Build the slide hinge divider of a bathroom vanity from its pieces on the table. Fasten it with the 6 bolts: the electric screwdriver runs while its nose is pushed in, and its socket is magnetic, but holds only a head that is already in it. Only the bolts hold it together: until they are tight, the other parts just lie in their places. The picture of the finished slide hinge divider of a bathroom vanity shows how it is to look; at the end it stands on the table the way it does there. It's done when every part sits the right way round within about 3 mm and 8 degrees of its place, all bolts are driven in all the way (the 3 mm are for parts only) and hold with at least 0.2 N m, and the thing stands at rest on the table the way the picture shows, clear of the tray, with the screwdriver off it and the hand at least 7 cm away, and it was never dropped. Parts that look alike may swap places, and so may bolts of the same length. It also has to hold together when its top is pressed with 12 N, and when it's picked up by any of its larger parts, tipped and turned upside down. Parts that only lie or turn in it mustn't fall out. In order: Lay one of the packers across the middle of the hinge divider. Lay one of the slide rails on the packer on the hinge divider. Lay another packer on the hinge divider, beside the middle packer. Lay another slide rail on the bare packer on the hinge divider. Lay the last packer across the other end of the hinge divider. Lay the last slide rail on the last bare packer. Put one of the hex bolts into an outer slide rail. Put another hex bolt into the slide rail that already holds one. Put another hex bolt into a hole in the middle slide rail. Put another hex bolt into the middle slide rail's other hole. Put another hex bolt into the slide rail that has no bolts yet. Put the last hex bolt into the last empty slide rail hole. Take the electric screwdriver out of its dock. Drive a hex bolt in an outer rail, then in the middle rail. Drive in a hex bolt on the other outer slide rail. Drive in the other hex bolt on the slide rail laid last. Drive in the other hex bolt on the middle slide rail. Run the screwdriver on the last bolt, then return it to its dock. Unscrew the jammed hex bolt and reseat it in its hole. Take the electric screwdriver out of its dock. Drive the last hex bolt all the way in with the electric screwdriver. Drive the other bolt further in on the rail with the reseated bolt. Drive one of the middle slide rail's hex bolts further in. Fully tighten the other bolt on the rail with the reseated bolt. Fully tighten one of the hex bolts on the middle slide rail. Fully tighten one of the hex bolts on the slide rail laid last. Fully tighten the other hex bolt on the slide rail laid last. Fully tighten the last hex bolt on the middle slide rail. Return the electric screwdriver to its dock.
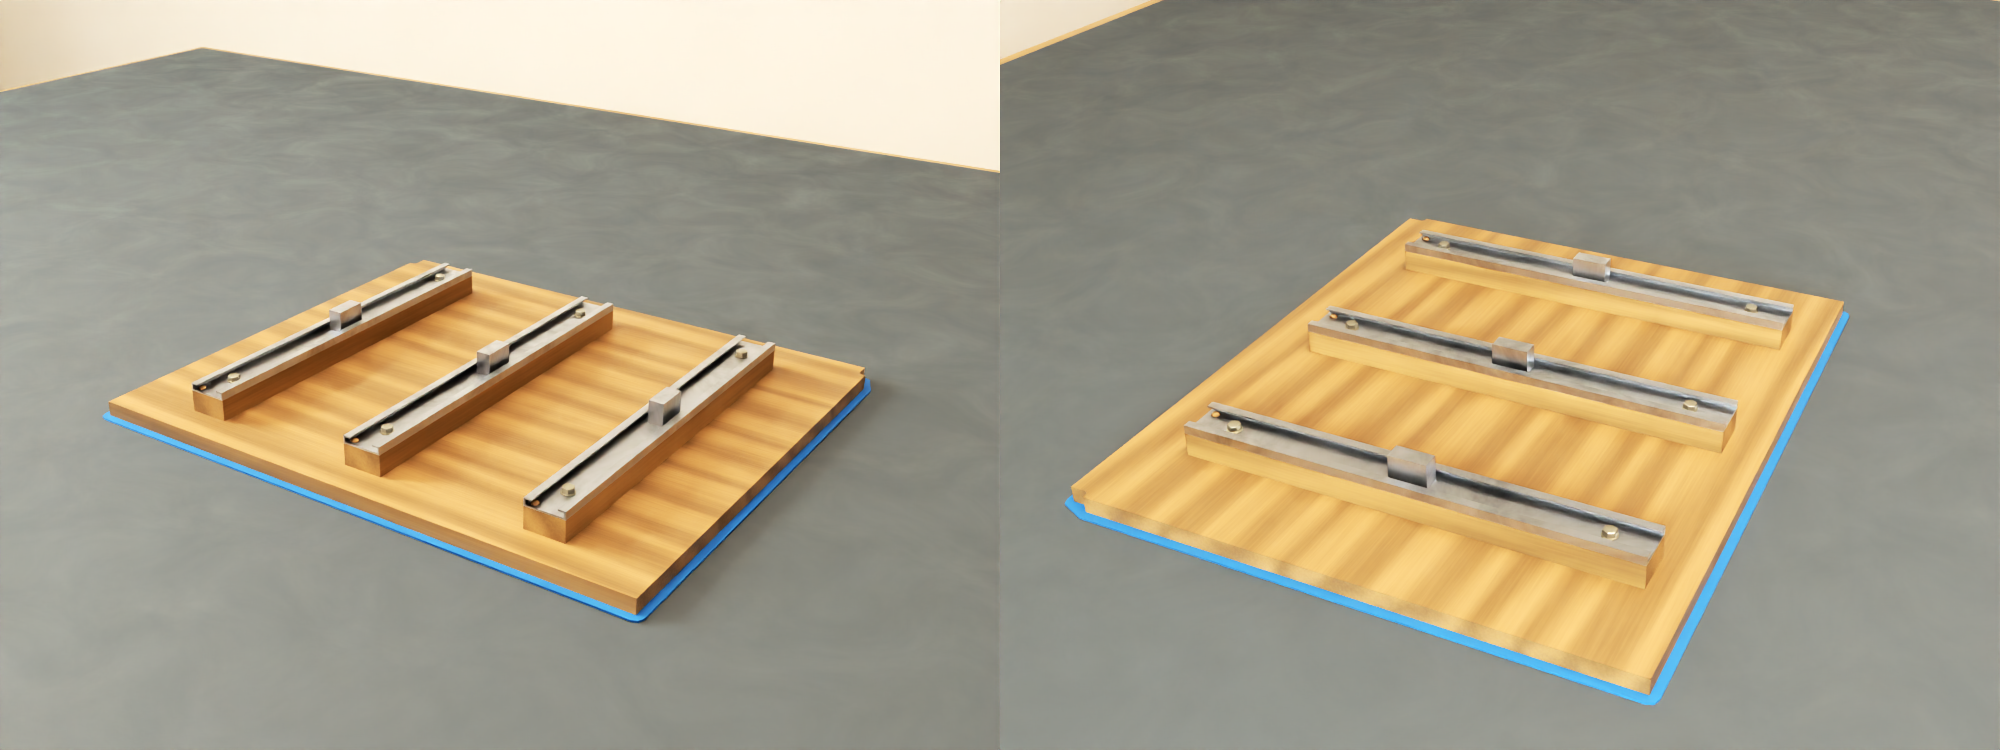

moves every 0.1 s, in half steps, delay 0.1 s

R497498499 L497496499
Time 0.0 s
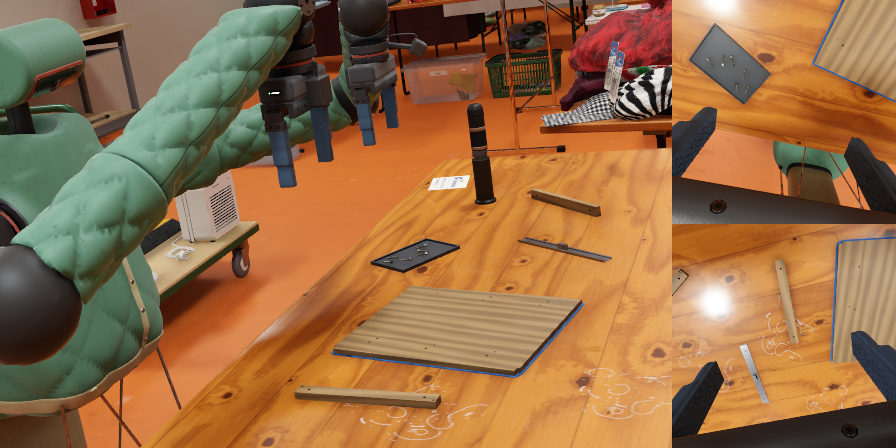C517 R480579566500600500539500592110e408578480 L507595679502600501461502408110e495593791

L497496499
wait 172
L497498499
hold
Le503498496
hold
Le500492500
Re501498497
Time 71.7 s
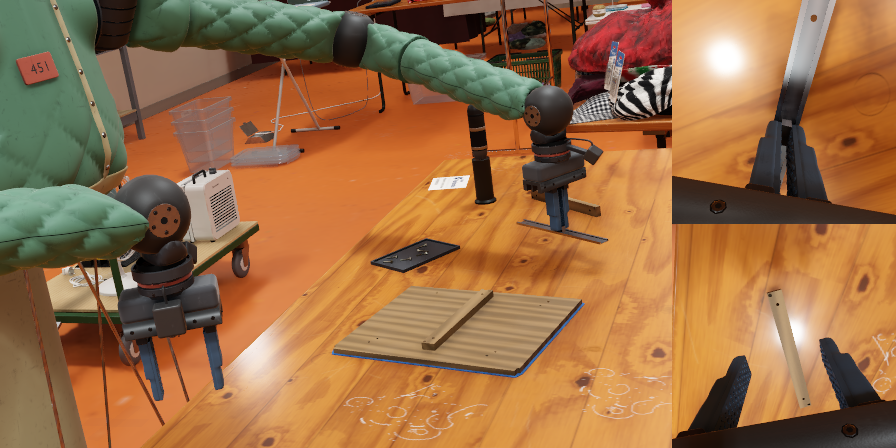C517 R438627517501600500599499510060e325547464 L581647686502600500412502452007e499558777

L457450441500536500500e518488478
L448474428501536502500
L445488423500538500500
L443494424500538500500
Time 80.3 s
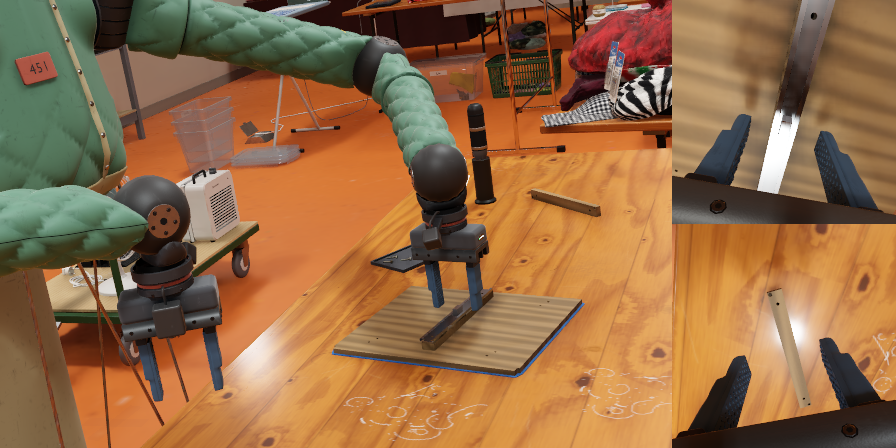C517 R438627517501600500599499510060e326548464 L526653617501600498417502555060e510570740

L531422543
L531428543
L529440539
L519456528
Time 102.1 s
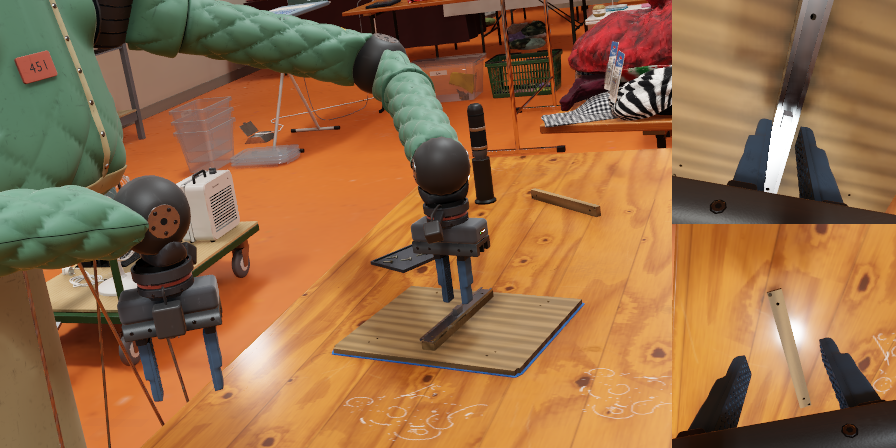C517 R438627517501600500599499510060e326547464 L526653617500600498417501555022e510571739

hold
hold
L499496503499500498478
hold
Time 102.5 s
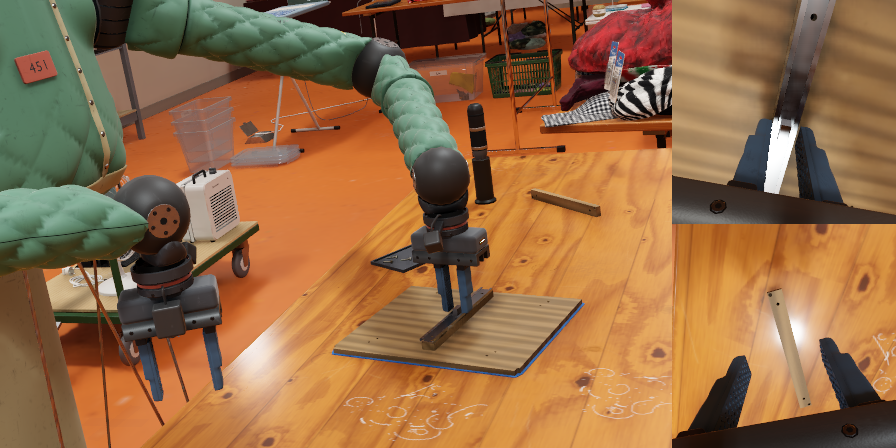C517 R438627517501600500599499510060e326547464 L526655617500600498417501555022e510572739

L499498503
hold
hold
hold
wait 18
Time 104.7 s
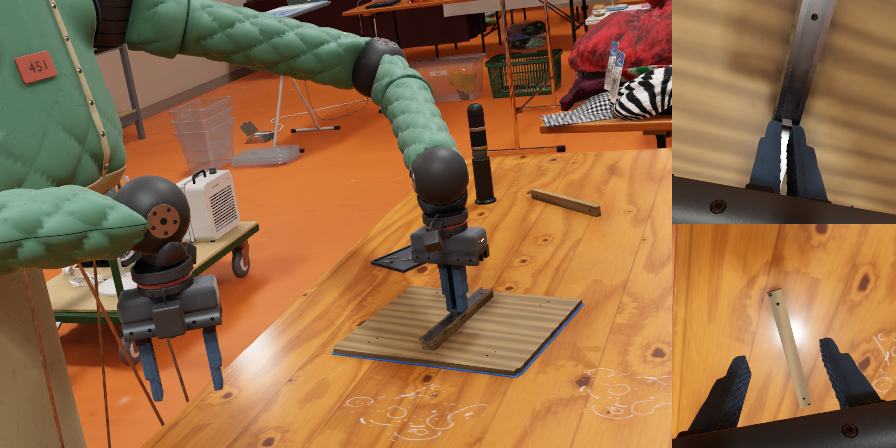C517 R438627517501600500599499510060e326547464 L526655617501600497417502555007e510572739

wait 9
L499500503
L501502502
Le506500486
hold
L501502502500498500500
hold
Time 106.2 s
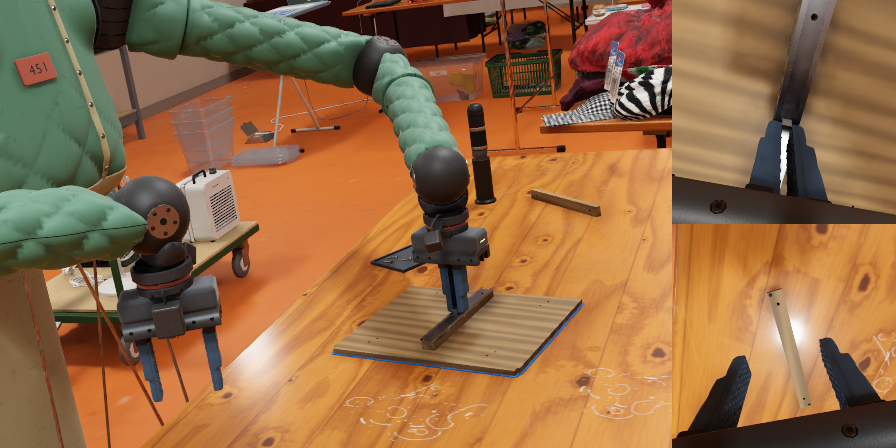C517 R438627517501600500599499510060e326548464 L526655617500600498416502555007e510571739

hold
L498500501
L498500501500498500500
hold
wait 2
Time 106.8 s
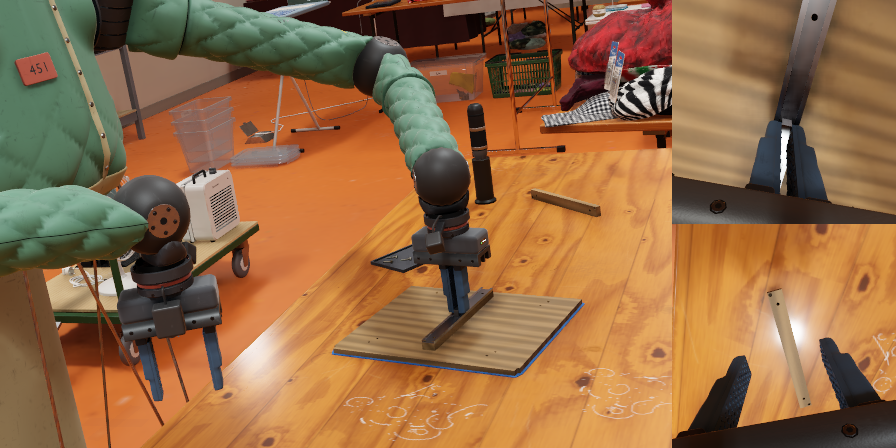C517 R438627517501600500599499510060e326548464 L527655617500600498416501554007e510571738

L498500501500500500500
hold
L496500502500502500500
hold
L499500503
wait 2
L499500503498500501517
hold
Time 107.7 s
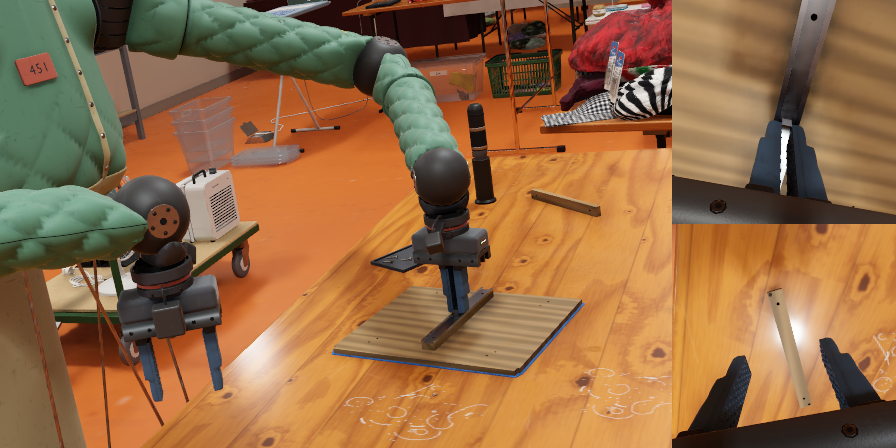C517 R438627517501600500599499510060e326548464 L527655617500600498416501555007e510571738

hold
hold
L499496503499500498536
L499480503
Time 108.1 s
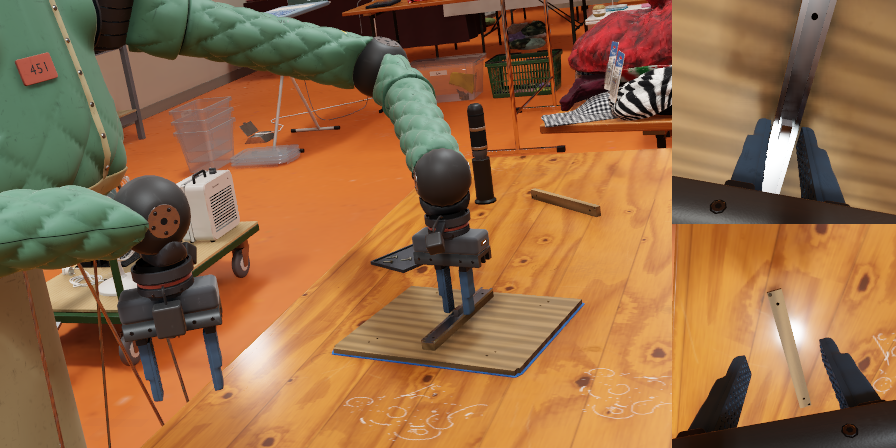C517 R438627517501600500599499510060e326548464 L527656617500600498416501555034e510571739

L500458504
L510434515
L523418531
L533416544
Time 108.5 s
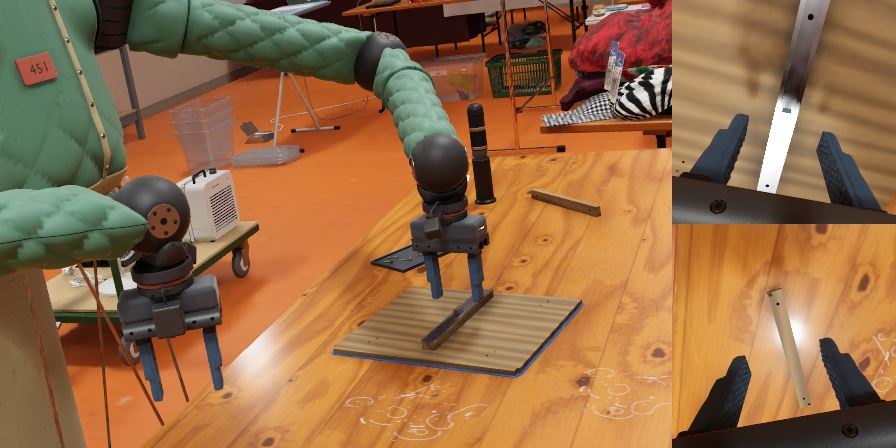C517 R438627517501600500599499510060e326548464 L527648618501600497416502555060e511568741

L531432547
L530444541e502466521
L520460530
L510476515
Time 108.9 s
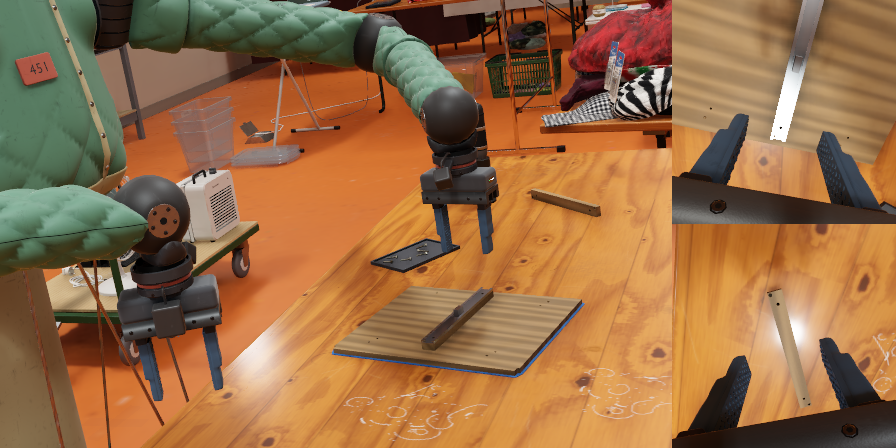C517 R438627517501600500599499510060e326547464 L534633627501600497416502554060e511560750

hold
L499496503
hold
hold
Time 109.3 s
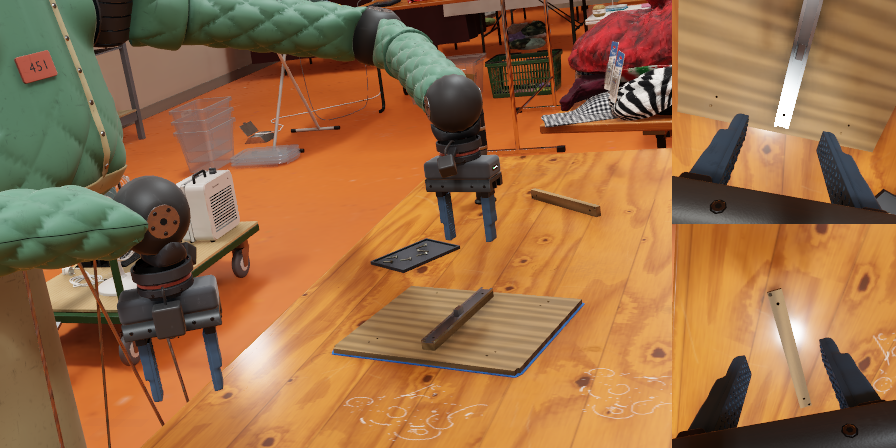C517 R438627517501600500599499510060e326547464 L536631628501600498416502555060e511558751

hold
hold
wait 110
R498508501
R496526497
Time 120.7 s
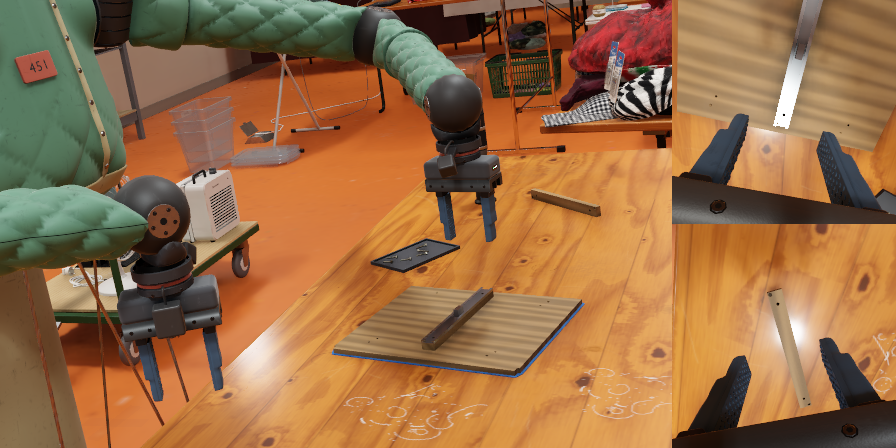C517 R438628517501600500599499510060e326547464 L536631628501600498416502555060e511558751

R496550493500498500477
R499570489
R500584487500498500500
R500586487
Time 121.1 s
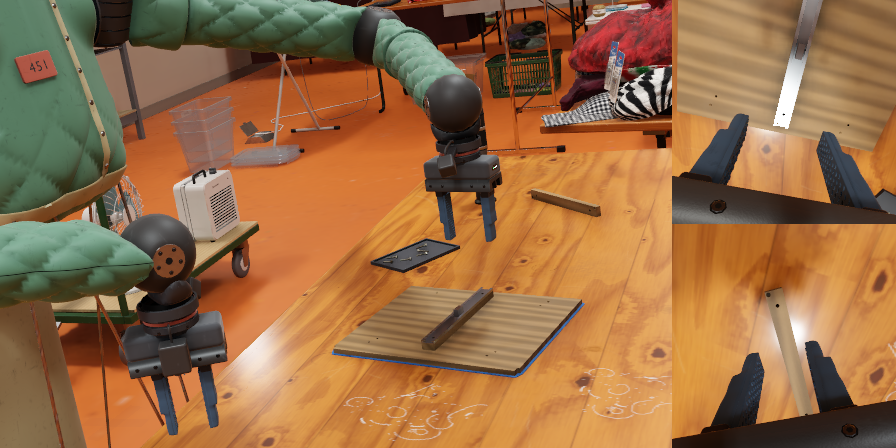C517 R437641515500600500599500511037e326550464 L536631628501600498416502555060e511558751

R497578490499498498500
R498568496
R499552498
R499534498
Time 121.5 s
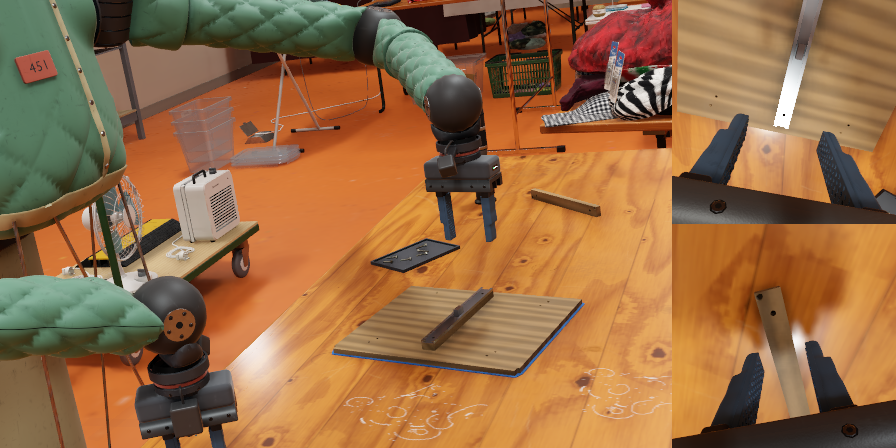C517 R437657513501600500599499512037e328557466 L536631628501600498416502555060e511558751

R498518501
R499504503
hold
R499496503500500500463
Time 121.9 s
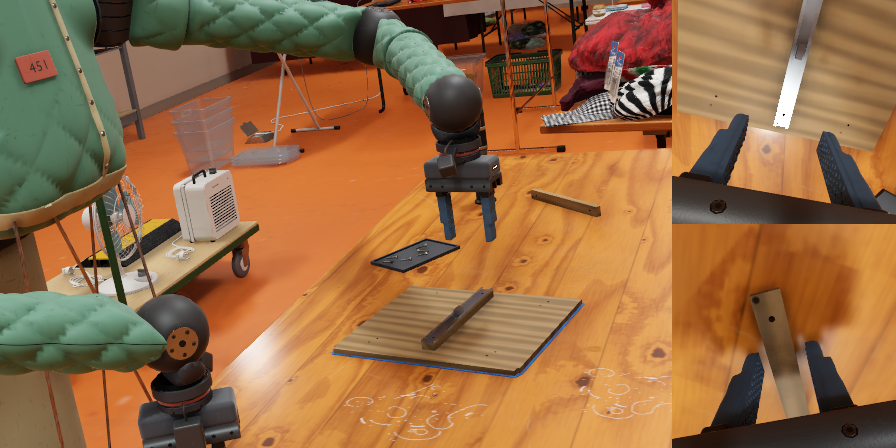C517 R437661512501600500599499512037e328559466 L536631628501600498416502555060e511558751

hold
hold
hold
hold
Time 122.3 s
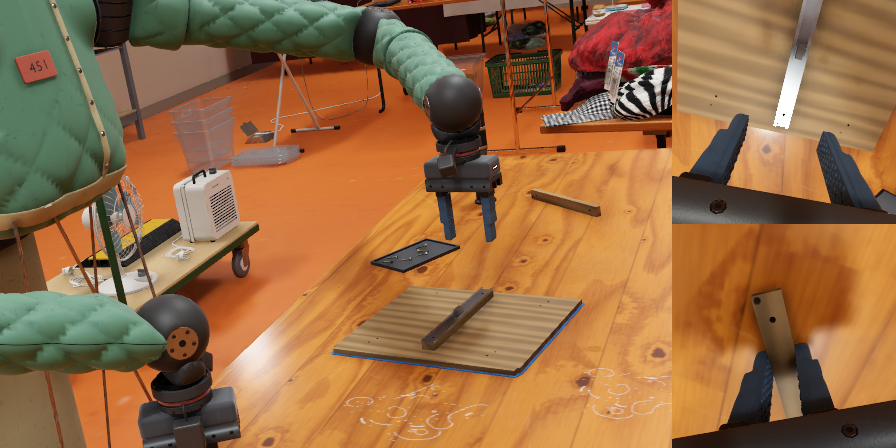C517 R437661512501600500599499512020e329559466 L536631628501600498416502555060e511558751

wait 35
R498492501 L496496502498498501496
R498474501 L489494497491488505500
R501452502502502499500 L479490490484478508500
R500434504508512498500 L475488490479474511500
R499428507515522495500 L475490490478474514500
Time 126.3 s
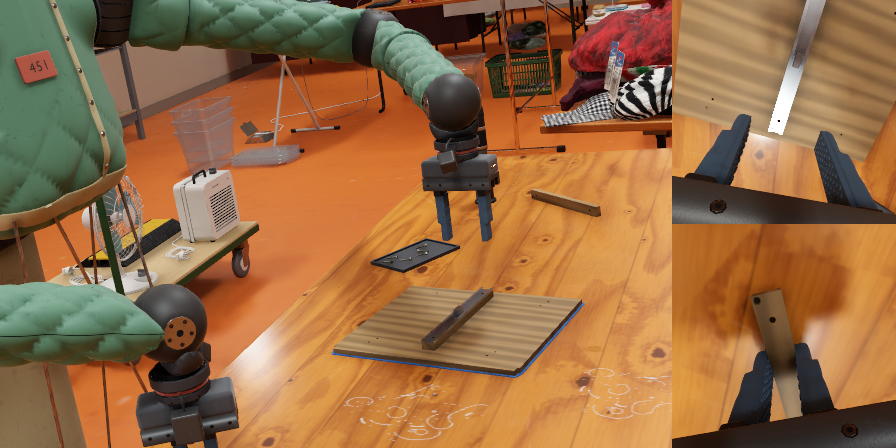C517 R438655512501600501599498511020e326555465 L533630626497599490411502545056e509560755

R501432506520528494500 L477490489479474515500
R504438507522530495500 L477490489479472515500
R507442510522528495500 L477490489479472515500
R514444513523530497500 L477490489480474517500
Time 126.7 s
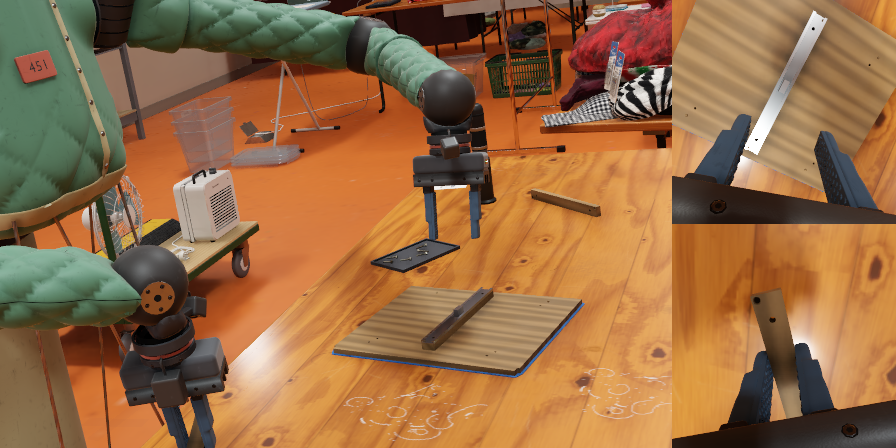C517 R438642514506599513600495493020e321550465 L528628624491596475404499529056e506563759

R522450520524530499500 L478488491480474519500
R532456527524528499500e516500496 L475488490481474521500
R536466531524528499500 L475488490481476521500e486518516
R542472535525528501500 L475488490480476522500
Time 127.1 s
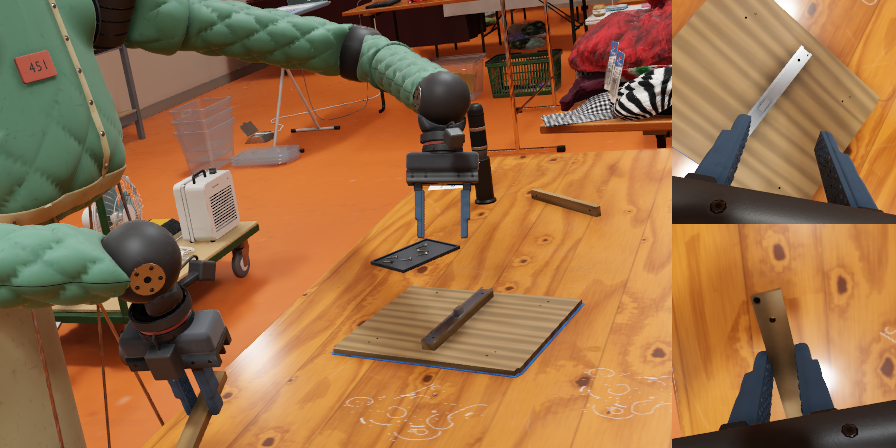C517 R444631518513595530595497468020e321547464 L522626620484589458401486508056e501568766

R541480537526526502500 L478486491481476523500
R544484538526526502500 L475488490483478524500
R544486538524526503500 L475488490483480524500
R544484538525526505500 L476486492483478524500
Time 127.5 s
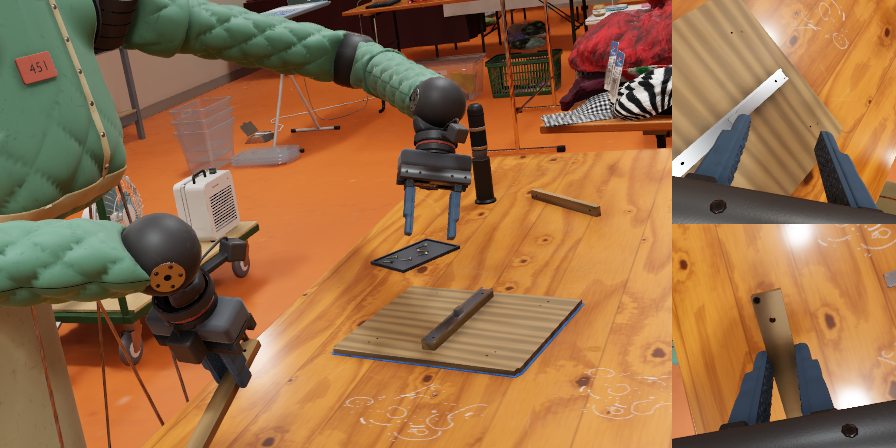C517 R452628525518589543587506452020e324550464 L517624618479581445404472496056e498571770

R544482538527526504500 L476486492482478527500
R543482536528524506500 L478486491483480529500
R542484539529524508500 L476488492483482529500
R544484538527524509500 L476486492483482529500
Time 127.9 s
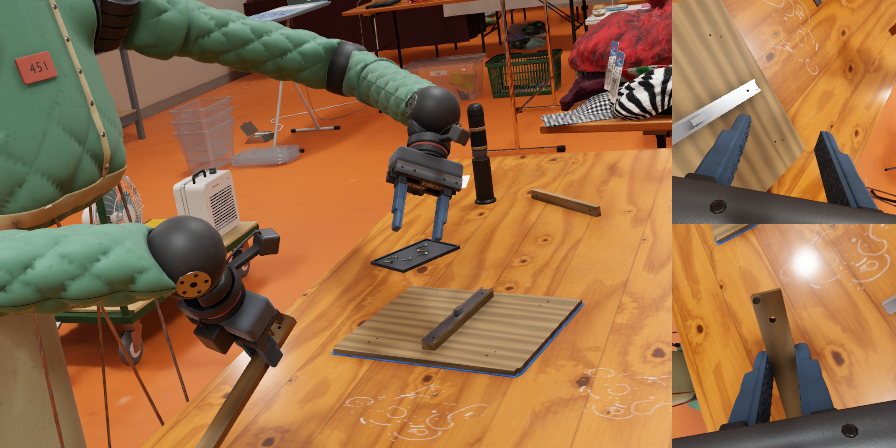C517 R462625533523580555577520439020e330555465 L512621615474569432413453486056e493575774

R544484538527522509500 L476484492484484531500e485522505
R544484538528520511500 L476484492486486530500
R544486538530520511500 L476484492487486531500
R543486536530520511500 L478486491485486532500
